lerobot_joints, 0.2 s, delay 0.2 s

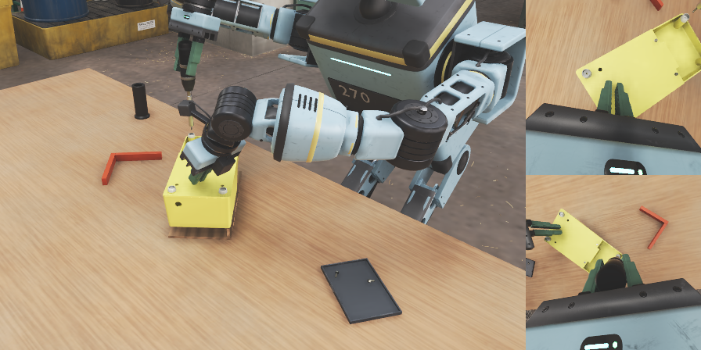R joints 140 50 -74 112 -87 102 -120, 508 -235 285, 35 1 -94, 3 -100 0, 32. L joints 119 10 -77 62 -77 72 -42, 630 -52 134, 0 -56 -83, -100 0 0, 8. Torso joints 311. Base. Camera 1160 668 656, -61 -61 -51, -71 70 0
{"right_j1.pos": 139.5, "right_j2.pos": 50.2, "right_j3.pos": -74.2, "right_j4.pos": 112.3, "right_j5.pos": -87.1, "right_j6.pos": 101.8, "right_j7.pos": -119.7, "right_grip.pos": 29, "left_j1.pos": 118.9, "left_j2.pos": 10.0, "left_j3.pos": -77.1, "left_j4.pos": 61.5, "left_j5.pos": -77.4, "left_j6.pos": 72.1, "left_j7.pos": -41.7, "left_grip.pos": 7, "t1.pos": 310.8, "forward.pos": 0.0, "left.pos": 0.0, "turn_left.pos": 0.0}

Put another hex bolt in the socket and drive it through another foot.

{"right_j1.pos": 138.0, "right_j2.pos": 51.1, "right_j3.pos": -74.6, "right_j4.pos": 113.8, "right_j5.pos": -88.4, "right_j6.pos": 100.7, "right_j7.pos": -119.4, "right_grip.pos": 0, "left_j1.pos": 118.9, "left_j2.pos": 10.0, "left_j3.pos": -77.1, "left_j4.pos": 61.5, "left_j5.pos": -77.4, "left_j6.pos": 72.1, "left_j7.pos": -41.7, "left_grip.pos": 8, "t1.pos": 310.8, "forward.pos": 0.0, "left.pos": 0.1, "turn_left.pos": 0.0}
